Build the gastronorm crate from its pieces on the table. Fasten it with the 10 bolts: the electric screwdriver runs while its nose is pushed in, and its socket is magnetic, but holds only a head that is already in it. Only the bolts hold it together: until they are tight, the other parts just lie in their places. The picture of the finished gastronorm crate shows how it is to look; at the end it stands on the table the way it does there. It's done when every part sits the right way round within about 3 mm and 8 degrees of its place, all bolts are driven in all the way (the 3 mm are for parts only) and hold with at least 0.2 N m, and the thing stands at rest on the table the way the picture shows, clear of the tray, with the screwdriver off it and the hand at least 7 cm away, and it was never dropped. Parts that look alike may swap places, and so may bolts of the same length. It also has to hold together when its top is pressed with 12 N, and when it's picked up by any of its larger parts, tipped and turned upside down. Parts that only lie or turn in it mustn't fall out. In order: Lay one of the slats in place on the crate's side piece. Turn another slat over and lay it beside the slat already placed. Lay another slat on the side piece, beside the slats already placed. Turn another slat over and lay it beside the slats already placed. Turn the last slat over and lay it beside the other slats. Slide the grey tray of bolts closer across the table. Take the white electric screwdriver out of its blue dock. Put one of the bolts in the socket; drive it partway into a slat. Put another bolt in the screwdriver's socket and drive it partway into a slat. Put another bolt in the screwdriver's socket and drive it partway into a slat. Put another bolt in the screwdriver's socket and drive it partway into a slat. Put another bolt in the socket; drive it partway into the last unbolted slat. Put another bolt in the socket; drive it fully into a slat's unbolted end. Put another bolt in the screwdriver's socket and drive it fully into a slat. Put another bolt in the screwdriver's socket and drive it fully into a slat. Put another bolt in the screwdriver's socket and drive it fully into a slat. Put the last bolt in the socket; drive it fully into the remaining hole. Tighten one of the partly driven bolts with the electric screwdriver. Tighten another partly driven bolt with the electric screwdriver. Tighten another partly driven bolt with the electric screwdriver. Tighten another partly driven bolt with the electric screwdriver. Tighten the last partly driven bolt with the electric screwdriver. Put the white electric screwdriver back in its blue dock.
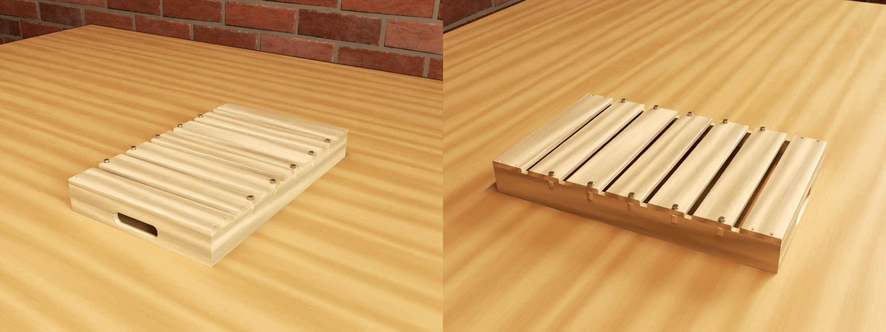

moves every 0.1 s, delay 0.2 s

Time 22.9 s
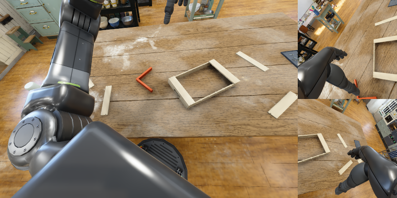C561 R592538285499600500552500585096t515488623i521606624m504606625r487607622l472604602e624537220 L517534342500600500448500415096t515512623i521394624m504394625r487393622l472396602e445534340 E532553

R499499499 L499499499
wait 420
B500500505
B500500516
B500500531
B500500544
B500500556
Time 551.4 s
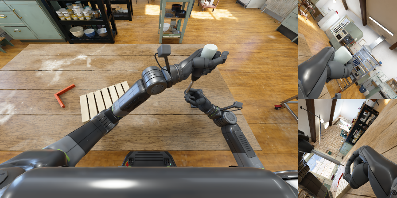C558 R543599319402479497497501600000t518542605i519552606m506545563r490543556l478542551e602615219 L559549313593493464465514408000t536437603i520465572m505466571r491471567l479472566e450609290 E500553

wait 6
Lm500490484
hold
hold
hold
hold
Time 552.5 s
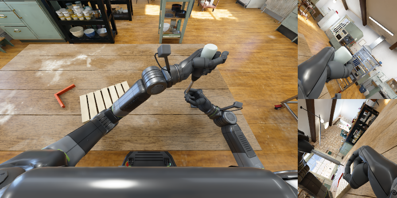C558 R543599319402479497497501600000t518542605i519552606m506545563r490543556l478542551e602615219 L559549313593493464465514408000t536437603i520465571m506466571r491471567l479472566e450609290 E500553

L498499500
R500500501500500498500 L494499501499500502500
R502501502499500496500t500504498i500497499 L487500503499500503500
R505503503499501492500 L475501507498500505500e474493508
R507505505498502488500 L464503511496500507500e456484515
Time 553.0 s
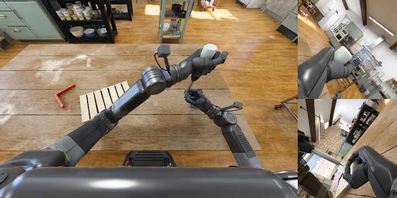C558 R543599319402480497497501600000t518542605i519552606m506545563r490543556l478542551e603614220 L558549313593493464465513407000t536437603i520465571m506466571r491471567l479472566e448609290 E500553

R509507508497502485500t500503498i500498499m500500502r500499501l500499501 L453504515495500509500m499490483e443477516
R510508510497502483500t500500499i500501500m500500504r500498504l501498503 L448506517495500510500e439476510
R512508511497503481500t499496501i499505501m500500507r500499506l500499505 L446508518496500509500
R513508510497503481500t499497501i499503501m500499509r500498508l501498507 L446508518497500507500
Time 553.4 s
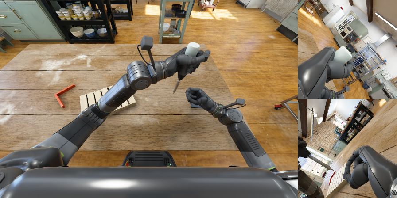C558 R547603322400497500499505600000t518542606i519552607m506545564r490543556l478542551e613606222 L542551318593500464464504407000t536437603i520465571m505466571r491471567l479472566e428602295 E500553

R514508510497503482500t500495501i499505501 L447509518498500505500
R515508510496504482500t500498500i500502500m500499504l500499504 L447509517499501504500
R515508511496504482500t500497500i499503500m500500502r500500502 L446511517i502490483
R515507512496504481500i500501500l500500501 L445512517501502501500m500489484
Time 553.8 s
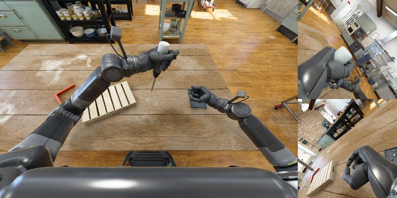C558 R553608326403523503505509599000t517538606i518557608m506543573r490540565l479539558e626592227 L521555325593506465465497406000t536437603i520465571m505466571r491471567l479472566e406596290 E500553

R516508513496504481500t500498500i500502500 L445513518502502499500
R517508512496505482500t500498500 L446513518502503497500
R517509512496505482500 L446514518502504497500
R516509512497505482500 L447513518503504496500
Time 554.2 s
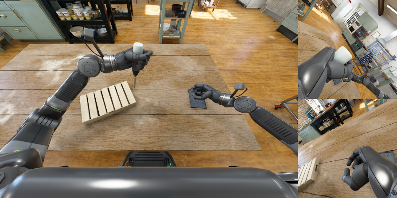C558 R560612332412547506514512598001t517536606i518559608m506544574r490540566l479539560e634574236 L499561333593506463463498407000t536437603i520465571m505466571r491471567l479472566e394596279 E500553

R516509512497505482500 L448512519504504495500m501490484
R515510512496506482500 L449513519503505495500
R514510511497506482500 L449513519503505494500
R514511511497505482500 L449513518503505494500
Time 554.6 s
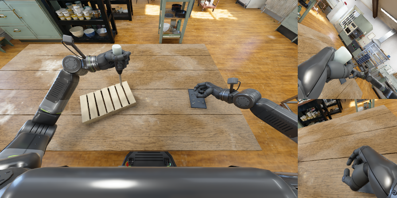C558 R568617337427568509524513596002t517534606i518560608m506544574r490540566l479539560e634574240 L478566340591502459458504409000t536437603i520465571m506466571r491471567l479472566e394600273 E500553

R514511510497505481500 L451514517503505494500
R513511510497505482500 L455515516503505495500
R511511510497505482500 L465516512502504496500
R511512510497505482500 L477516508501503497500
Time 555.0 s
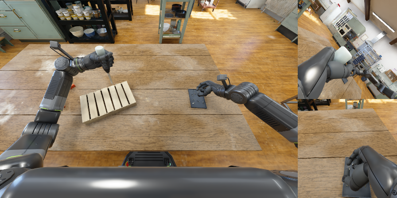C558 R574623341448585510534510593002t517534606i518560608m506544574r490540566l479539560e631581245 L457572348588495453454511412000t536437603i520465571m506466571r491471567l479472566e396600276 E500553

R511512510497505482500 L488515504501502499500
R511512509498505483500 L496512501
R509512507498504486500 L500508499m500489484
R506512505499503489500 L501505498
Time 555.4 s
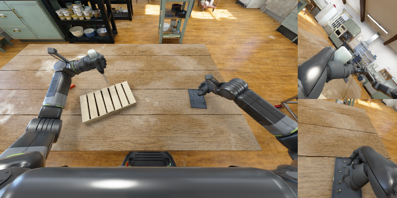C558 R580628346471595509542505590002t517534606i518560608m506544574r490540566l479539560e626588253 L448578351586492450451514414000t536437603i520465571m506466571r491471567l479472566e398600278 E500553

R503510503499502494500 L501502498
R501507500500501497500 L501501498
R501503499
hold
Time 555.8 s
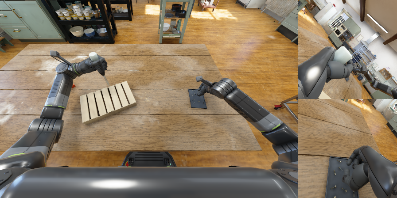C558 R583634348484598508546501589002t517534606i518560608m506544574r490540566l479539560e623591255 L448581351586492450451514414000t536437603i520465571m506466571r491471567l479472566e399601278 E500553

Lm499490484
hold
hold
hold
hold
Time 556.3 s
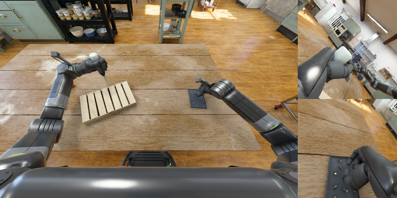C558 R583634348484598508546500589002t517534606i518560608m506544574r490540566l479539560e623591255 L449581351586492450451514414000t536437603i520465571m505466571r491471567l479472566e399601278 E500553

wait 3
Lm500489484
L501499499
L501500499
L501502498
L501503498
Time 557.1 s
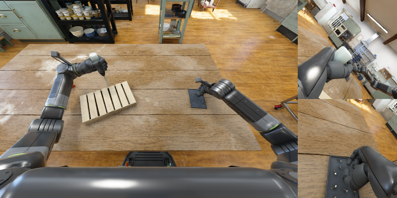C558 R583634348484598508546500589002t517534606i518560608m506544574r490540566l479539560e623591255 L449581351586492450451514414000t536437603i520465571m505466571r491471567l479472566e399601278 E500553

L501503498
L500502499
L500502499m501489484
hold
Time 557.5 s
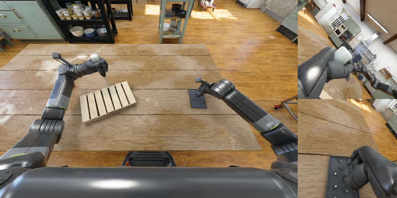C558 R583634348484598508546500589002t517534606i518560608m506544574r490540566l479539560e623591255 L449583350586492450451514414000t536437603i520465571m505466571r491471567l479472566e399602277 E500553

L500500499
L500500499
hold
hold
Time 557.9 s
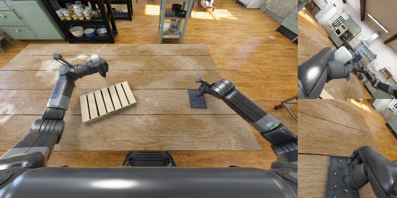C558 R583634348484598508546500589002t517534606i518560608m506544574r490540566l479539560e623591255 L449584351586493450451514414000t536437603i520465571m506466571r491471567l479472566e399602277 E500553

hold
Lm500489484l498488481
hold
L500499499
L500500499l499487481
L500500499
L500500499
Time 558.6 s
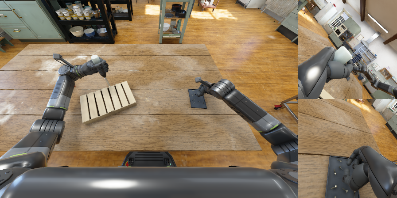C558 R583634348484598508546500589002t517534606i518560608m506544574r490540566l479539560e623591255 L449584350586492450451514414000t536437603i520465571m506466571r491471567l479472566e399602277 E500553

L500500499m499489484e498498501
L500501498
hold
L500500500
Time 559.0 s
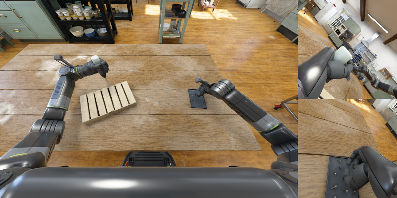C558 R583634348484598508546500589002t517534606i518560608m506544574r490540566l479539560e623591255 L449585350586492450451514414000t536437603i520465571m505466571r491471567l479472566e399602277 E500553

hold
L499499501
L498499499
L499499498
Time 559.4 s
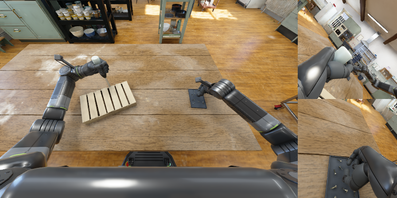C558 R583634348484598508546500589002t517534606i518560608m506544574r490540566l479539560e623591255 L449585351586493450451514414000t536437603i520465571m505466571r491471567l479472566e399602278 E500553

L500499497m500489484
L501499498
L501499499r499486487
L501499500
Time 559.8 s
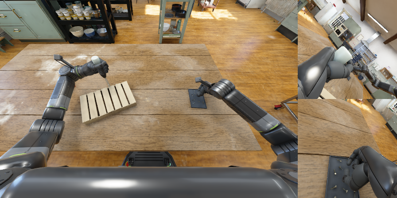C558 R583634348484598508546500589002t517534606i518560608m506544574r490540566l479539560e623591255 L449585350586493450451514414000t536437603i520465571m505466571r491471567l479472566e399602277 E500553

hold
hold
L499498499
hold
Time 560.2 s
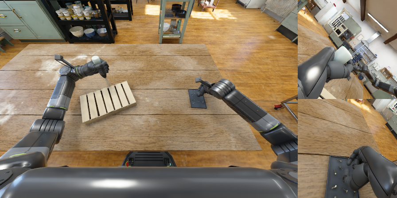C558 R583634348484598508546500589002t517534606i518560608m506544574r490540566l479539560e623591255 L449585351586493450451513414000t536437603i520465571m505466571r492471567l479472566e399602277 E500553

Lm501489484
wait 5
Lm500489484r498486487
hold
hold
L500499498i501490483
L501500498
L502501498m499489484
L502502498
L502503498
L501503499
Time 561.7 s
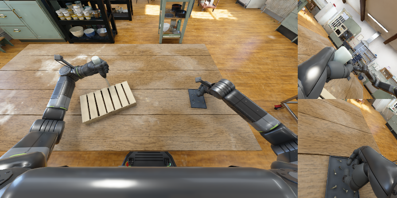C558 R583634348484598508546500589002t517534606i518560608m506544574r490540566l479539560e623591255 L449585350586493450451514414000t535437603i519465571m505466571r491471567l479472566e399602277 E500553

L501503499
L500503499
hold
L500503500
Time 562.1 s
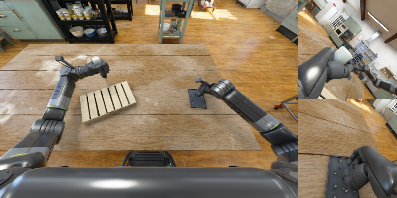C558 R583634348484598508546500589002t517534606i518560608m506544574r490540566l479539560e623591256 L450586350586494450451514414000t535437603i519465571m505466571r491471567l479472566e399602277 E500553

L500503500
Lm500489484
Li502490483
hold
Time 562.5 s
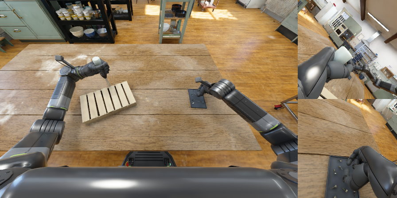C558 R583634348484598508546500589002t517534606i518560608m506544574r490540566l479539560e623591256 L449586350586495450451514414000t535437603i519465571m505466571r491471567l479472566e399602277 E500553

Lr498486487
hold
hold
hold
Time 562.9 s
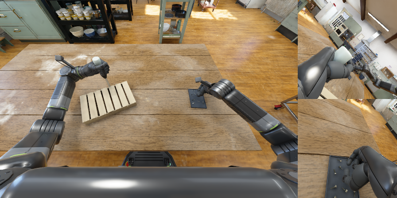C558 R583634348484598508546500589002t517534606i518560608m506544574r490540566l479539560e623591256 L449586350586495450451514414000t536437603i520465571m505466571r491471567l479472566e399602277 E500553

hold
hold
Lm501489484
hold
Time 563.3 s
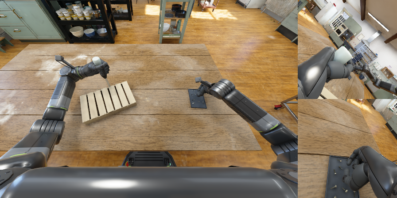C558 R583634348484598508546500589002t517534606i518560608m506544574r490540566l479539560e623591256 L449586350586494450451514414000t536437603i520465571m505466571r491471567l479472566e399602277 E500553

hold
hold
hold
hold
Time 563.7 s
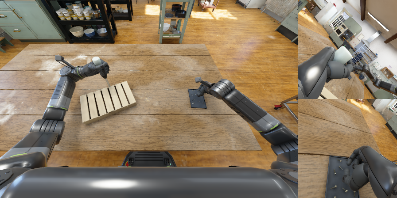C558 R583634348484598508546500589002t517534606i518560608m506544574r490540566l479539560e623591256 L449586350586494450451514414000t536437603i520465571m506466571r491471567l479472566e399602277 E500553

Lm500489484
hold
hold
hold
Lm499489484
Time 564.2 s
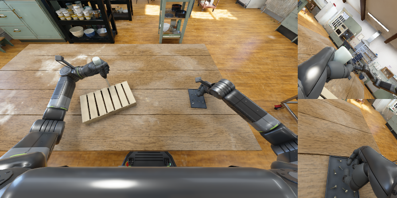C558 R583634348484598508546500589002t517534606i518560608m506544574r490540566l479539560e623591256 L449586350586494450451514414000t536437603i520465571m506466571r491471567l479472566e399602277 E500553

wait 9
Lm500489484
hold
hold
L500501499500501499500
L501501497501501500500
L503502495503500501500
L506503492506500504500
L509505488508500506500
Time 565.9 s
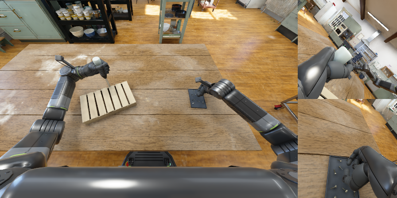C558 R583634348484598508546500589002t517534606i518560608m506544574r490540566l479539560e623591256 L450586349586497449450515415000t536437603i520465571m505466571r491471567l479472566e399602277 E500553

L512507484510500508500
L515510482513500510500
L516513481514500511500
L515514480514500512500m501489484e491502485
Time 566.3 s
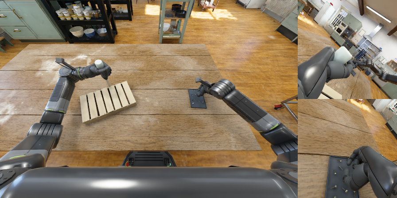C558 R583634348484598508546500589002t517534606i518560608m506544574r490540566l479539560e623591256 L455590344586513450448521417000t536437603i520465571m505466571r491471567l479472566e397604272 E500553

L513512482513501510500
L511509485511501508500
L508503489508500506500
L506496493
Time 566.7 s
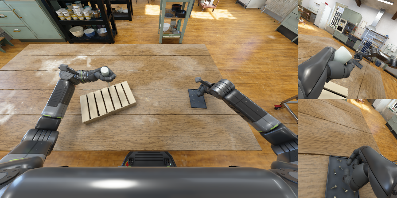C558 R583634348484598508546500589002t517534606i518560608m506544574r490540566l479539560e623591256 L460596337582535454444527422000t536437603i520465571m506466571r491471567l479472566e394605267 E500553

L504493495502500502500
L502493497501500501500m500489484
L500494498
hold
